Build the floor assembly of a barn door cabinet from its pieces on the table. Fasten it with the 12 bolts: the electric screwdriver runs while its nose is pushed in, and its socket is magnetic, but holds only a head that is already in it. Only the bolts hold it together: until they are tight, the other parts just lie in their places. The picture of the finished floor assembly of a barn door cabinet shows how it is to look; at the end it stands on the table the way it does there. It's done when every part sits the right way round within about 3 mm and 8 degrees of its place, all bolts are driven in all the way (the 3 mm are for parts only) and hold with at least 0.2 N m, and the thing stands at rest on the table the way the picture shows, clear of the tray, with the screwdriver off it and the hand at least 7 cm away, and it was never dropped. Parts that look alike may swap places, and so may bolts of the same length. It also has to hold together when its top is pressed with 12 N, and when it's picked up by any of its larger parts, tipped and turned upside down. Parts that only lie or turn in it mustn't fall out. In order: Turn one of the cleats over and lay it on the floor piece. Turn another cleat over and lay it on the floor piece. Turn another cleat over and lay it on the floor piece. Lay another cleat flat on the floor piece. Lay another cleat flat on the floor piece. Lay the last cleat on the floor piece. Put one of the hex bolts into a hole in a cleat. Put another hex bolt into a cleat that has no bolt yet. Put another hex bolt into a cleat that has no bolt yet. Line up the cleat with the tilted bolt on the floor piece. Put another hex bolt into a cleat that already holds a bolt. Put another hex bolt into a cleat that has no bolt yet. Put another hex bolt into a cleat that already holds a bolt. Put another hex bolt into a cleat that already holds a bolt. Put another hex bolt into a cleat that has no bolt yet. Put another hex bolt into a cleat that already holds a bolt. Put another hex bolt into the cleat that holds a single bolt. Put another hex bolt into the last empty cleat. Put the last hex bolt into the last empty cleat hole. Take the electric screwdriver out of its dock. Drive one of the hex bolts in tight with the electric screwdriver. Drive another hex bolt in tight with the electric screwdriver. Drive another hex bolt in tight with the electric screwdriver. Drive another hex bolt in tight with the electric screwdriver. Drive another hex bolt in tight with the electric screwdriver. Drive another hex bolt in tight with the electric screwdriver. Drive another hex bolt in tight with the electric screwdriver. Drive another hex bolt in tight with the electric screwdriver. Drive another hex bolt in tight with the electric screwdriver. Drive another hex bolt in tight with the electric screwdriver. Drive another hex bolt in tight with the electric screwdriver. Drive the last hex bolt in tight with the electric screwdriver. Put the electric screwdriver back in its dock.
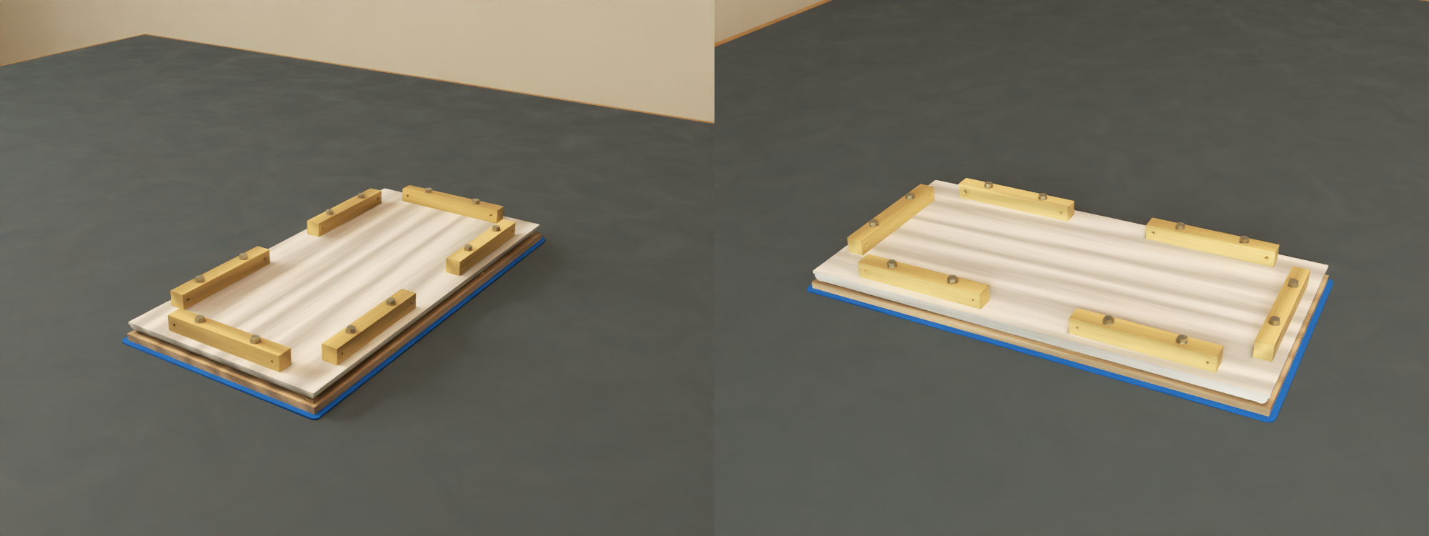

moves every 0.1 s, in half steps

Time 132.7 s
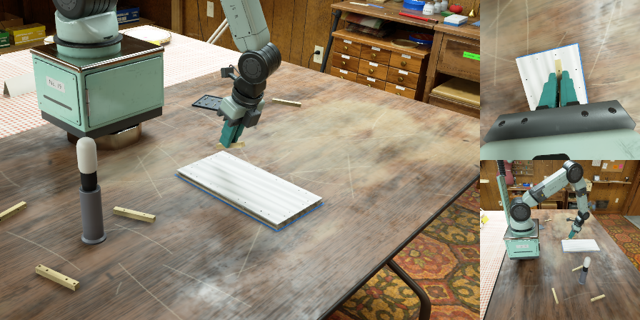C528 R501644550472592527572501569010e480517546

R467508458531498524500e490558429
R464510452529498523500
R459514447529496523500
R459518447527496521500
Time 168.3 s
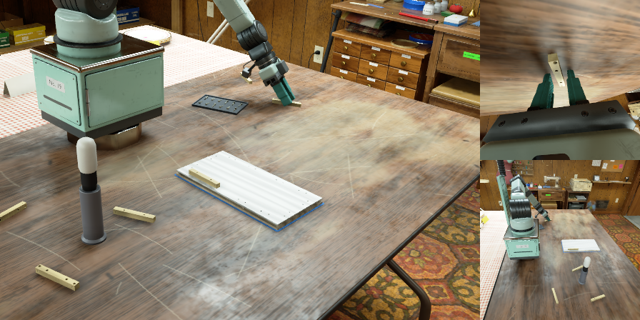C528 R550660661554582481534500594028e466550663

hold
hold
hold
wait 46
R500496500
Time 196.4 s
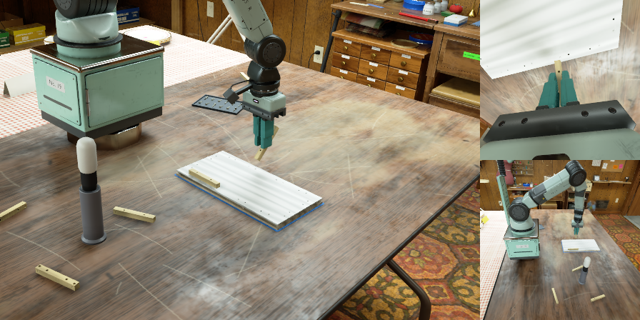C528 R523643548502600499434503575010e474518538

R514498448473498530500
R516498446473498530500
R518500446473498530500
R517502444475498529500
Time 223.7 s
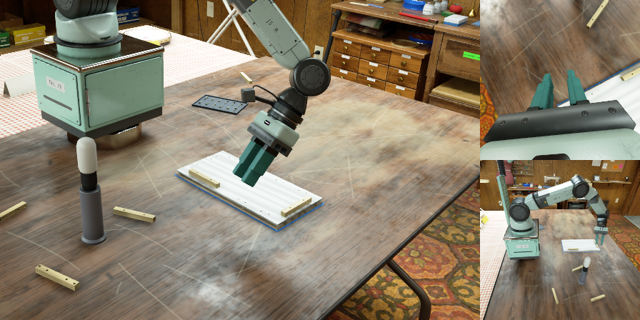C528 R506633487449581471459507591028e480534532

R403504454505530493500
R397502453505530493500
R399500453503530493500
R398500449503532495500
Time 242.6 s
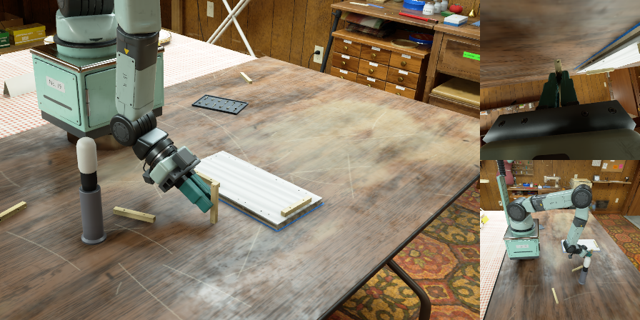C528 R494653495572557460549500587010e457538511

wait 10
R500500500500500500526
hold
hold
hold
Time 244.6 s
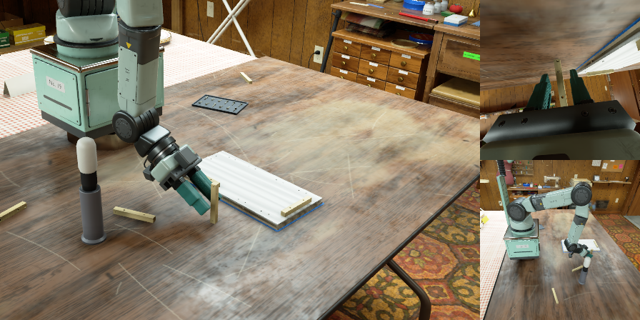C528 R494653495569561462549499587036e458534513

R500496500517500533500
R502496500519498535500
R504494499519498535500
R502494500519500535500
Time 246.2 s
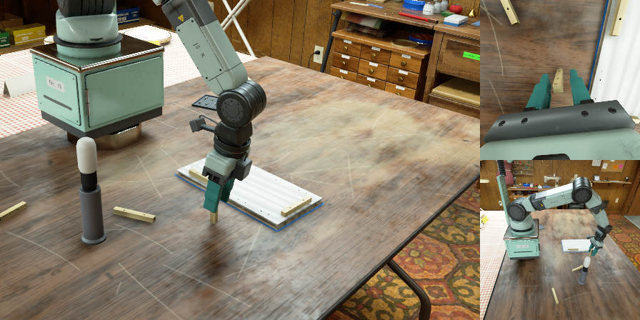C528 R496651494482598510548500588036e461534515

R502504498520498537500
R502504498519500535500
R502504500519500535500
R500506498517500535500
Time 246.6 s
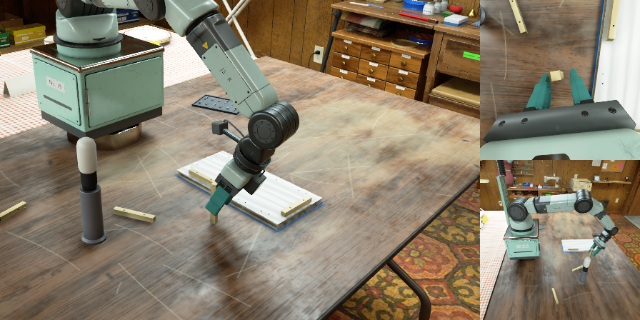C528 R497651494456586525548499588036e470551516

R500506498517498533500
R500506500516498529500
R498504500513500524500
hold
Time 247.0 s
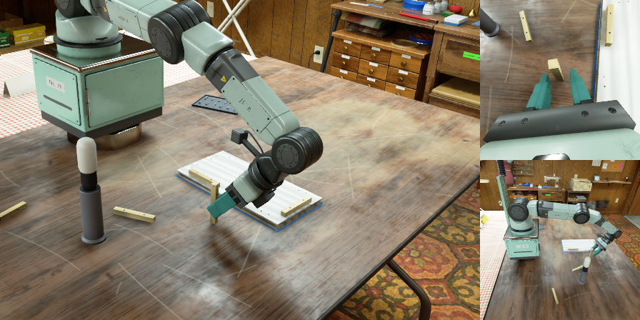C528 R497652494441574533547499588036e477573520

hold
R500500500
hold
hold
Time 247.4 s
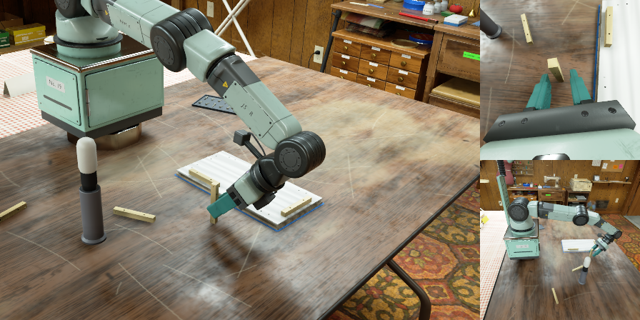C528 R497653494438571534548500588036e478575521

hold
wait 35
R500500500500500502464
hold
hold
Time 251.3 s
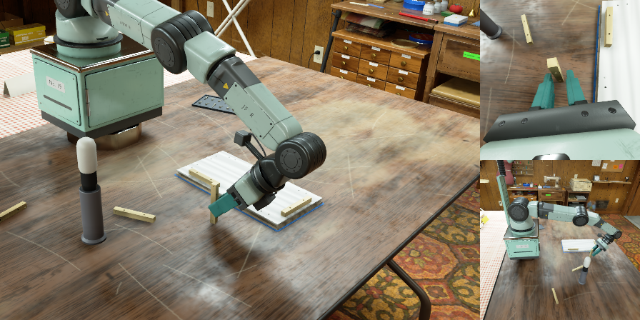C528 R497653494438570534548500588025e478576521

hold
hold
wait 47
R500494500500500498500
R500478500499500496500
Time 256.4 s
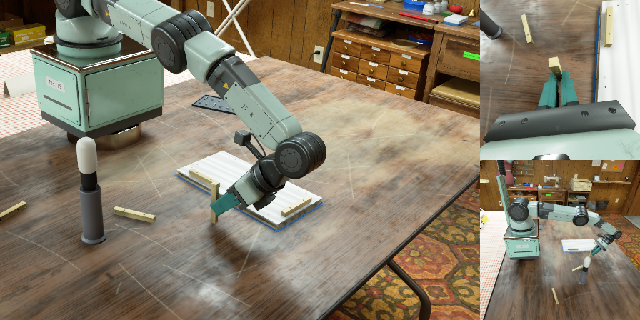C528 R497652494438571534548500588010e478575521

R504468501500502490500
R511472506500506480500
R516482511499508472500
R521484512498510468500
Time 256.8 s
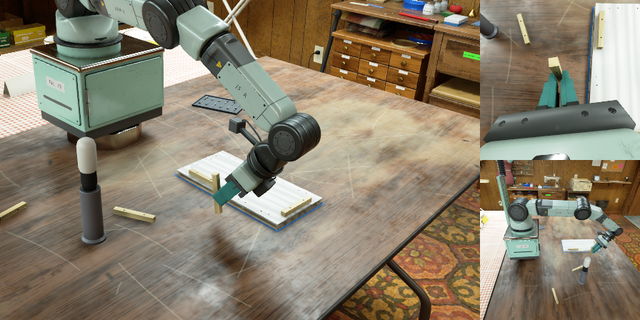C528 R499647495448578535550494587010e474560518

R523486514499510464500
R523492514499510464500
R526494517497512464500
R526494519495512462500e447444482
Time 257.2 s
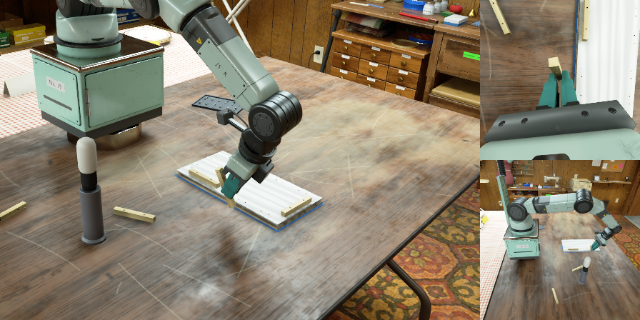C528 R503645497469588537553484583010e465546514

R528492519495510462500
R528494517495510462500
R530494519495512464500
R531496520493512465500
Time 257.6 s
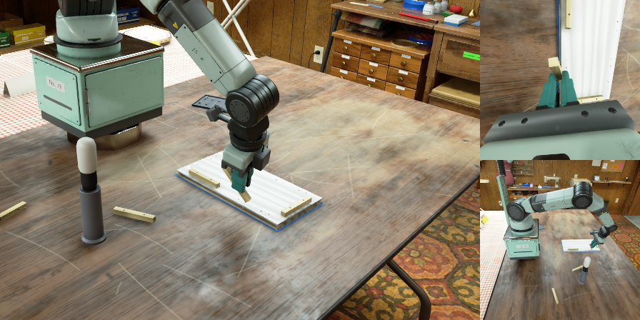C528 R509644501496594534553473580010e455536511

R533496522491512465500
R531498522489512465500
R533500524487512466500
R538500525485512466500
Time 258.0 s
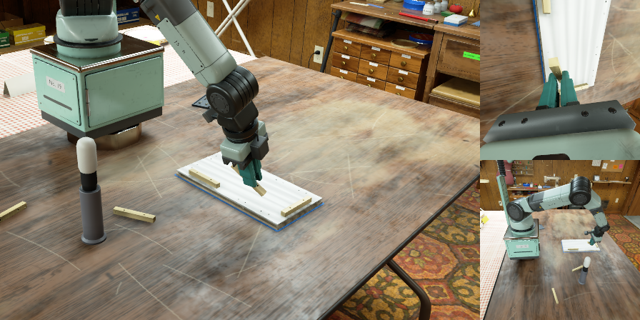C528 R516643506525593526553465577010e447530510

R540502527482512469500
R536504528478514472500
R537504531475514474500
R541506533473514479500
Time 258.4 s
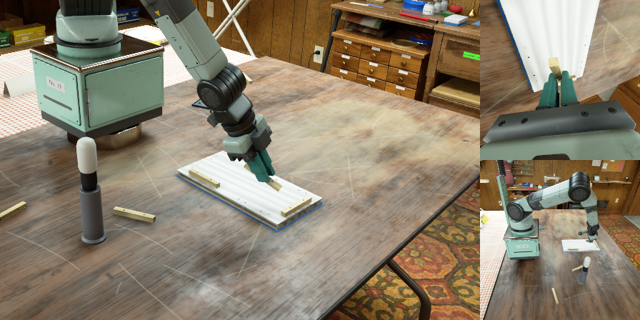C528 R524644512546588509552465578010e450526513

R543506532470516481500
R539506531469516486500
R536506530467516490500
R535508524466516494500
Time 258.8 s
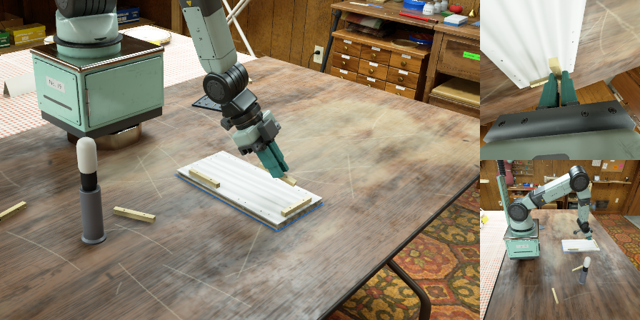C528 R532646519555582485558476578010e470521530

R533510522465516497500
R529514521465516499500
R522516518468516502500
R520518517472514503500
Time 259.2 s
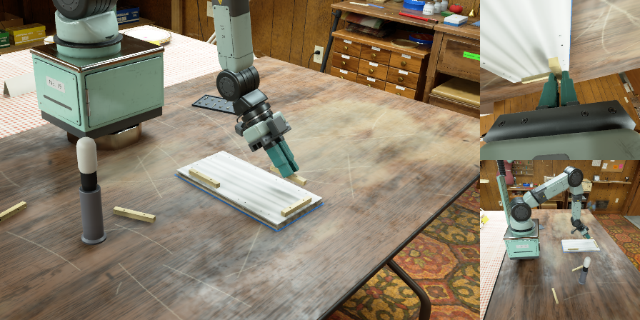C528 R538648523553575460566494575010e489525552

R514522511480510502500
R508530509
R501526504
R500516502500500500500
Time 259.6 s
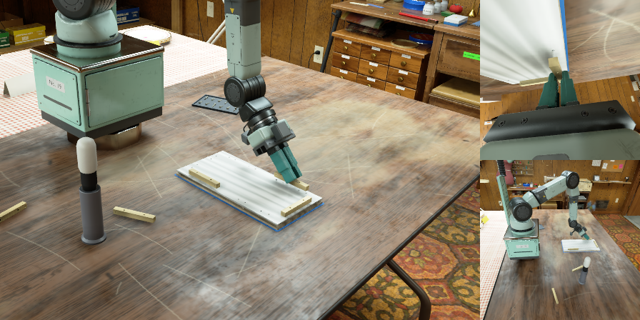C528 R540653525550571451569501572010e495531561

hold
hold
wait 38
R500500502
R500502502
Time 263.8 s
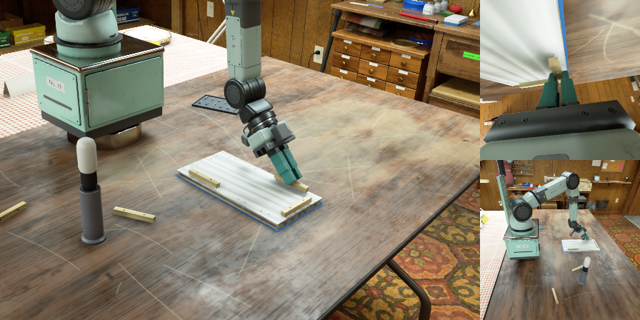C528 R540654525550571451569501572010e496532560

R500504502
R500506502
R500506502
R500504500
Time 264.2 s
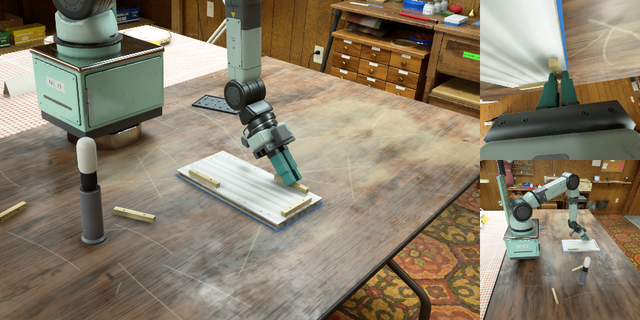C528 R540655526550571451569501572010e496533561

hold
R502502500
hold
R500502500
R500504500
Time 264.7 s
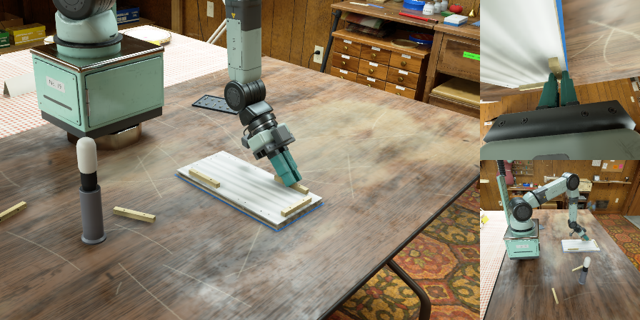C528 R540655526550571451569501572010e496533561

R500504500
R500506500
R500508500
R500500500
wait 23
R500500500500500500515
R500500500502500500514
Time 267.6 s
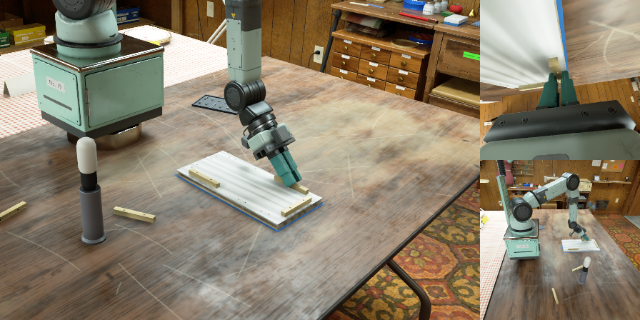C528 R540655526550571451569501572011e496533560

hold
hold
hold
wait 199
R500490500
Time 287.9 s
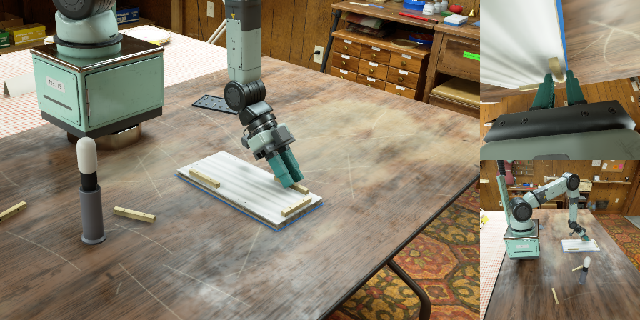C528 R540655526550572452569500572024e496533560

R500472500
R492450500502502500500
R477436496507506503500
R456434492515510505500
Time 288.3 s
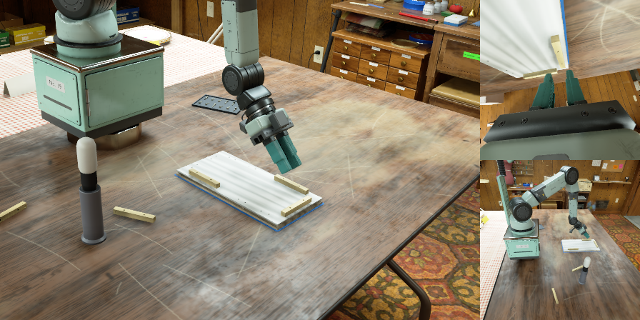C528 R537644525548573453571499570024e492524561

R428444488524516508500
R405460482530522508500
R392478480532522508500
R388488479532522508500
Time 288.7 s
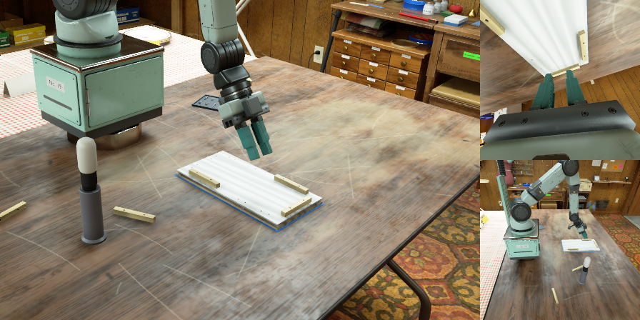C528 R520637522539583461580490560024e478509553

R383490476532524508500
R383492476532524506504
R386496478532524506500
R385498476532524506500
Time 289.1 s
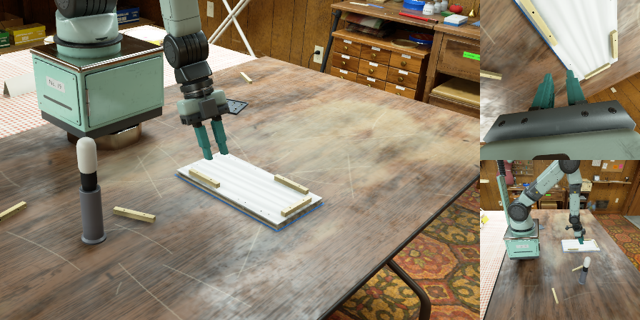C528 R493636517529593477590482540028e459503539

R387498475530522506500
R385496474531524504500
R391496477531524504500
R386494478531524504500
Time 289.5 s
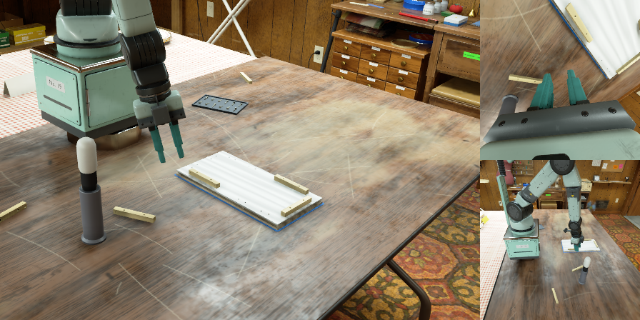C528 R470635512523597494596478519028e436500528

R386494480531524504500
R388494481531524502500
R390496481533524502500
R394500480531522502500
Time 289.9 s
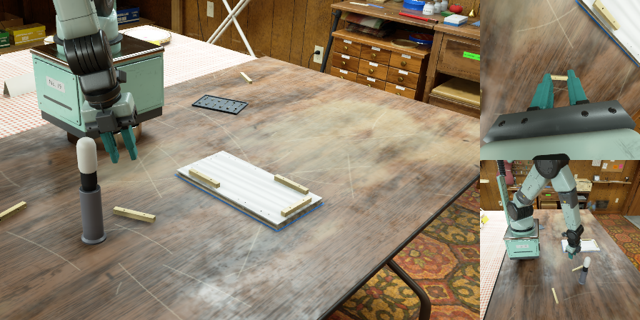C528 R447634508523597512597478498028e414501524

R394502478531522504500
R391502477533522504500
R398500477533522502500
R396498478533522502500
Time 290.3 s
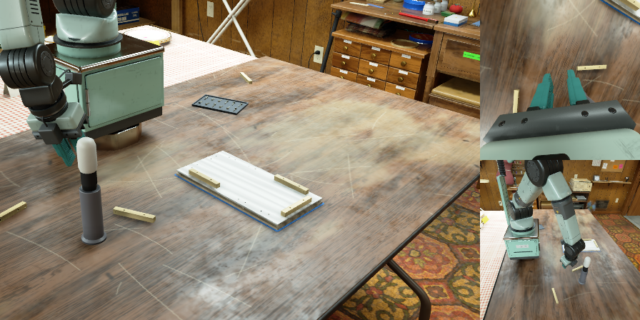C528 R425634503525592531596482477028e401506521

R396500478533522502500
R396508478535520501500
R398520479535520501500
R404534480535518501500
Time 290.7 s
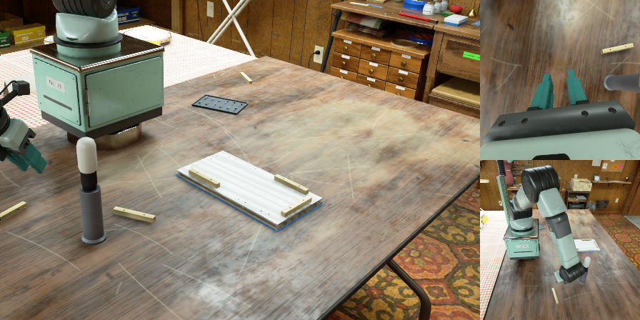C528 R406635499529584546592489462028e391517515

R418546479535518499500
R442556483531514500500
R465564489523510502500
R482564493515506501500
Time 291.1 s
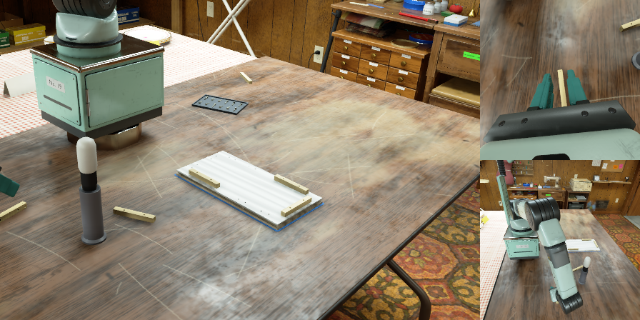C528 R392648495535572560587499451028e385538507

R495554497
R500536498
R502518498
hold
